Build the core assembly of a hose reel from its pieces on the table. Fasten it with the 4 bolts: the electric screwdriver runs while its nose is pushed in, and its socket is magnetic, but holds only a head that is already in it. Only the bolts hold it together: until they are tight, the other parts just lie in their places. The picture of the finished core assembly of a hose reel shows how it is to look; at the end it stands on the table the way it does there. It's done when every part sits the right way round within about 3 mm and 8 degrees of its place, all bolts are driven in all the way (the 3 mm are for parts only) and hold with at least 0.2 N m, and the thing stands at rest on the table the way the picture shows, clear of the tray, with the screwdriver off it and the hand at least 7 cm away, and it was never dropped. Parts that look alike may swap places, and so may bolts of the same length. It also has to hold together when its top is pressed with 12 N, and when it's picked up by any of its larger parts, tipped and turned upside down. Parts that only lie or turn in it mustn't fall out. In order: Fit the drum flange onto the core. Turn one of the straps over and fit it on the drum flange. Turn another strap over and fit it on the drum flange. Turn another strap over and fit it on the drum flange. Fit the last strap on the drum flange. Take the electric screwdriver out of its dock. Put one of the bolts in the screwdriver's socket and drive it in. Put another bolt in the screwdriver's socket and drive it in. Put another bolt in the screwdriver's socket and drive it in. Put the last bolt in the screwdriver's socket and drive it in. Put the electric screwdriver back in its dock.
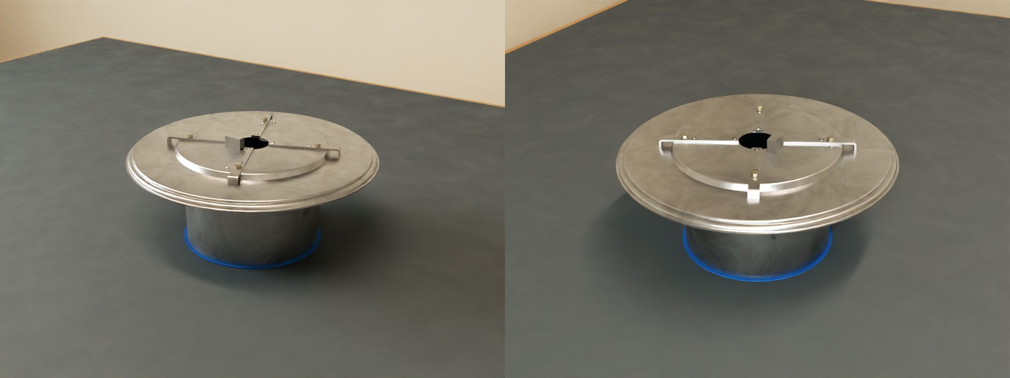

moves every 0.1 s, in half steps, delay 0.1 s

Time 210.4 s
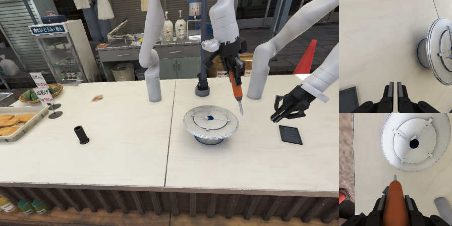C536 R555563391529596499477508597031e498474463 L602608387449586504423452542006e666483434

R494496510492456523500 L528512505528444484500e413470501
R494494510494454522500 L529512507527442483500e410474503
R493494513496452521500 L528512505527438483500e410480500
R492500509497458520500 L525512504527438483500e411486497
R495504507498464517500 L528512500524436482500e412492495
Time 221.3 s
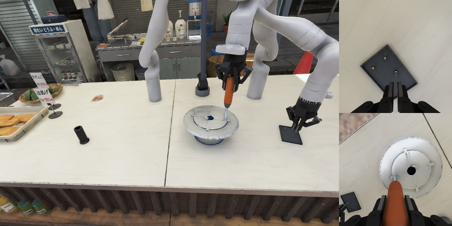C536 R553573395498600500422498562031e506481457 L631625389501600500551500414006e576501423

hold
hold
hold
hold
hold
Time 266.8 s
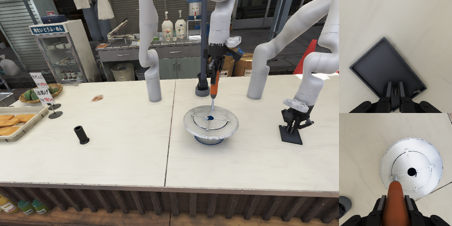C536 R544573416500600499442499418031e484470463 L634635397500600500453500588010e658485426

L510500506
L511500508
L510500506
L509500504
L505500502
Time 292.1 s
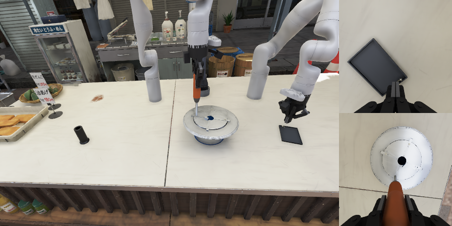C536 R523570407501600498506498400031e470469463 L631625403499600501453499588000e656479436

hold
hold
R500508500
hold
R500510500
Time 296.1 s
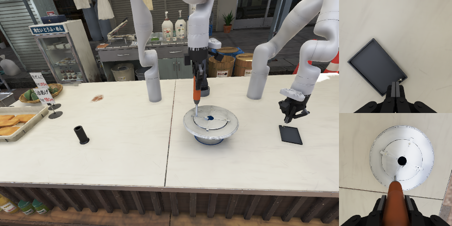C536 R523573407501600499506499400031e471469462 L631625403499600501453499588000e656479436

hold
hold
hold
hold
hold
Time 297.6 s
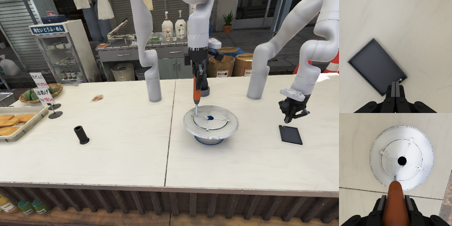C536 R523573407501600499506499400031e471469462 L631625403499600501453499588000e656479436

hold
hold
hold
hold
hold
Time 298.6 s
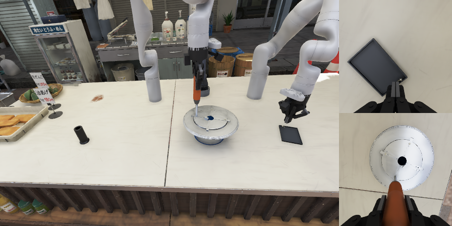C536 R523573407501600499506498400031e471469462 L631625403499600501453499588000e656479436

hold
hold
hold
hold
hold
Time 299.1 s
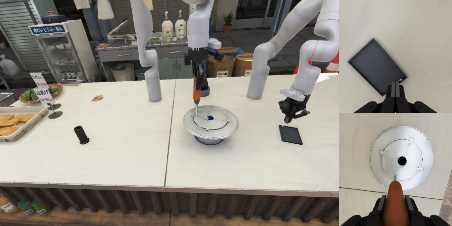C536 R523573407501600499506498400031e471469462 L631625403499600501453499588000e656479436

hold
hold
hold
hold
hold
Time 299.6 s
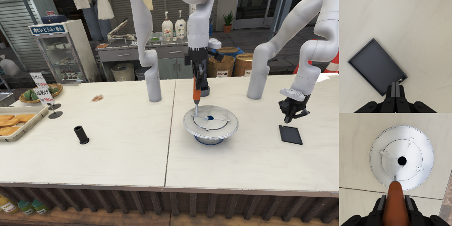C536 R523573407501600499506498400031e471469462 L631625403499600501453499588000e656479436

hold
hold
hold
hold
hold
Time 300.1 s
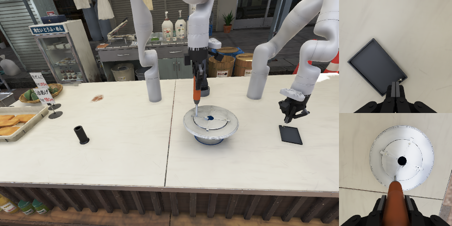C536 R523573407501600499506498400031e471469462 L631625403499600501453499588000e656479436

hold
hold
hold
L500502500500498500500
L498506505500488500500
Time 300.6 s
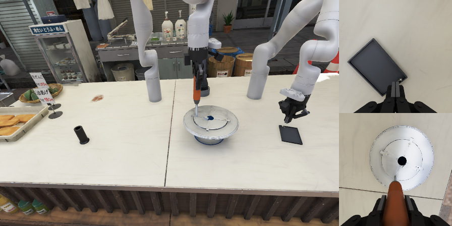C536 R523573407501600499506498400031e471469462 L631625403499600501453499588000e656479436

L497512511500476500500
L495518516499464498500
L496522518499454498500
L498522513500462500500
L499518507500480500500
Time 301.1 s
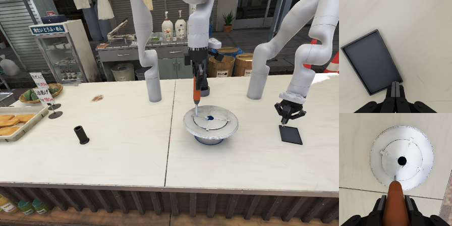C536 R523573407501600498506498400031e471469462 L630630406500600501430499571000e651479433

L499514503498492501500
L498512501
hold
hold
hold
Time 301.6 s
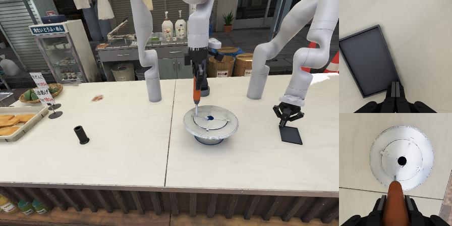C536 R523573407501600499506498400031e471469462 L629633407499600500425499567000e649480430

L500500500
hold
hold
L500502500
hold
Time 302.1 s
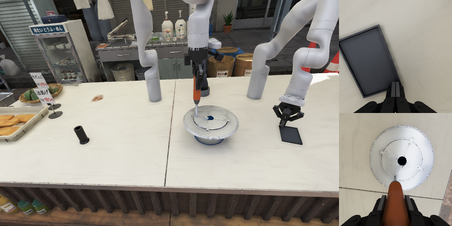C536 R523573407501600499506498400031e471469462 L629633407499600500426499567000e648480430

L500502500
L500502500
hold
L499502498
L499502494
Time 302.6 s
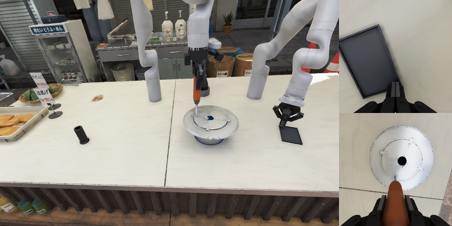C536 R523573407501600499506498400031e471469462 L629633407499600500426499567000e648480430

L496502489
L494502485
L494502485
L493502483
L494502485
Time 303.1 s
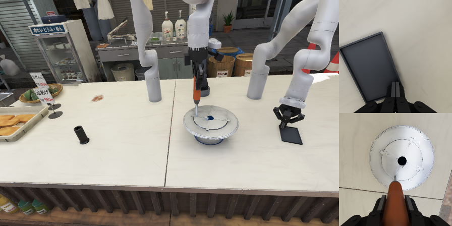C536 R523573407501600498506498400031e471469462 L628633404499600500425500567000e648481428

L495502487
hold
L498502497
hold
hold
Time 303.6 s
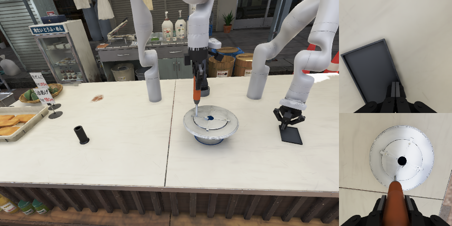C536 R523573407501600498506498400031e471469462 L627634401499600500425499567000e648482427

hold
hold
hold
L500500500e479496500
L499498498
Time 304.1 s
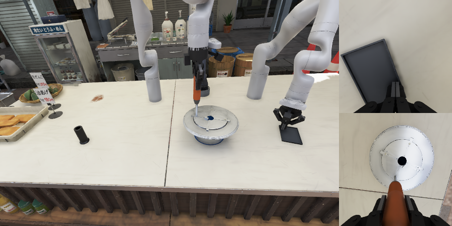C536 R523573407501600498506498400031e471469462 L627634401499600500426499567000e648482427

L499494498500502500514
L502486499500516500500
L504482500500532500500
L505484497500554500500e548504512
L505486497502570499500e577518507
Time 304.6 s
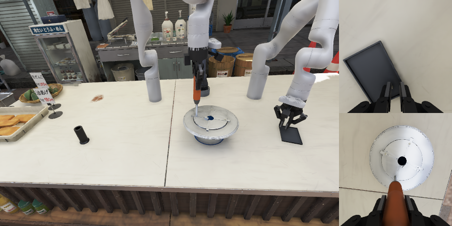C536 R523573407501600499506498400031e471469462 L628631401499600500438500578014e647480429

L507488496500578500500e598532502
L508490493500580500500e607544499
L508492493500580500500e613558496
L508492493500576500500e611570493
L508492493500574500500e603578490
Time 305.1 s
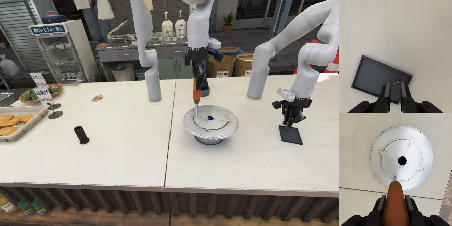C536 R523573407501600499506498400031e471469462 L630627400500600500505500600014e672489430

L508494493500562500500
L506496494500544500500
L503498498500526500500
hold
hold
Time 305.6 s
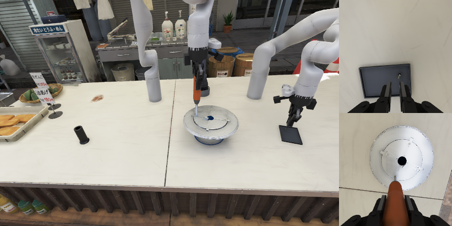C536 R523573407501600498506498400031e471469462 L631626398500600499546501589014e687500430

hold
hold
hold
hold
hold
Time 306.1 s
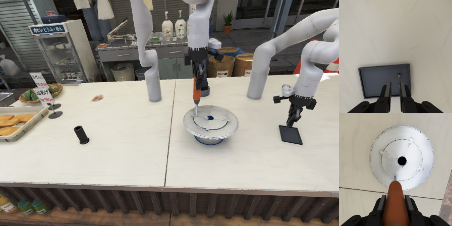C536 R523573407501600498506498400031e471469462 L631626399500600500546500589014e687500430

hold
hold
hold
hold
hold
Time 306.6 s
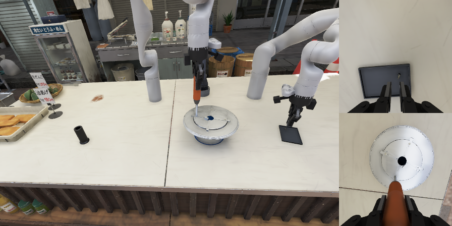C536 R523573407501600498506498400031e471469462 L631626399500600500546500589014e687500430

hold
hold
hold
hold
hold
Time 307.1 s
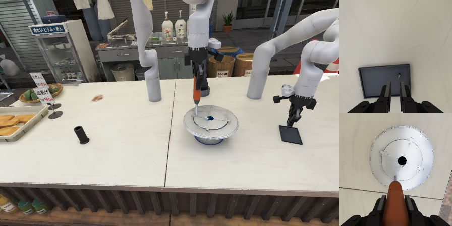C536 R523573407501600498506498400031e471469462 L631626399500600500546500589014e687500430

hold
hold
L500500500502502499494
L504500500502512499500
L508500502500522500500
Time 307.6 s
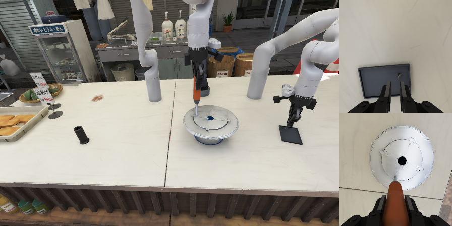C536 R523573407501600498506498400031e471469462 L631626398500600500547500588014e687500430

L513502502500526500500
L510502501501524502500
L504500500500514500500
L503500501
L501500502502502499500
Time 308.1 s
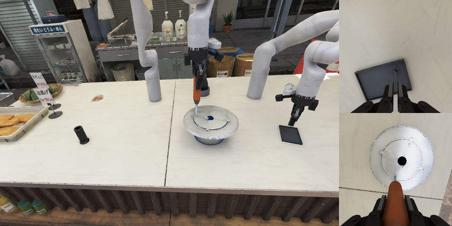C536 R523573407501600498506498400031e471469462 L633626399500600500562500578006e691502431

hold
hold
hold
hold
hold
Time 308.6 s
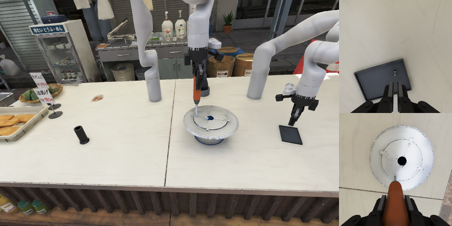C536 R523573407501600498506498400031e471469462 L633626399500600501563499578006e690502430

hold
hold
hold
hold
hold
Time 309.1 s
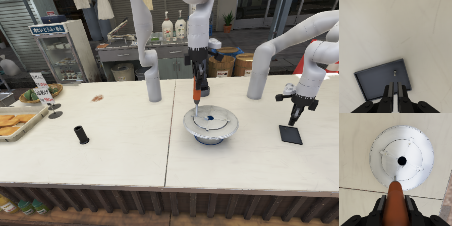C536 R523573407501600498506498400031e471469462 L633626399500600501563499578006e690502430

hold
hold
hold
hold
hold
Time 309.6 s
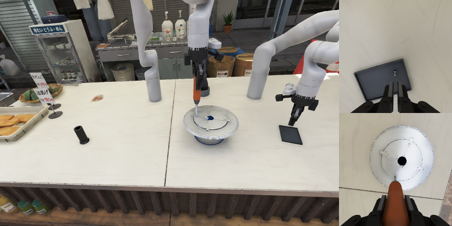C536 R523573407501600498506498400031e471469462 L633626399500600501563499578006e690502430

hold
hold
hold
L499506498
L499512498
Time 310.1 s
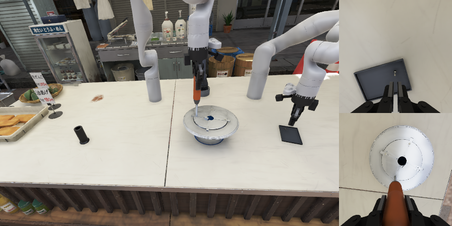C536 R523573407501600498506498400031e471469462 L633626399500600501563499578006e690502430

L497522499
L497528499
L497528499
L499522498
L501518502
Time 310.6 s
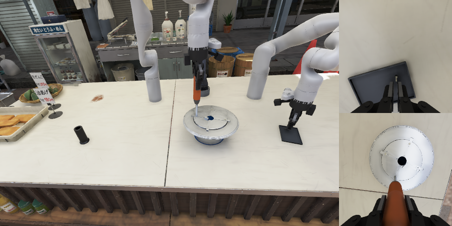C536 R523573407501600498506498400031e471469462 L633632398500600501563499578006e690506426

L501514502
L500508500
L500504500
L500502500
L500502500
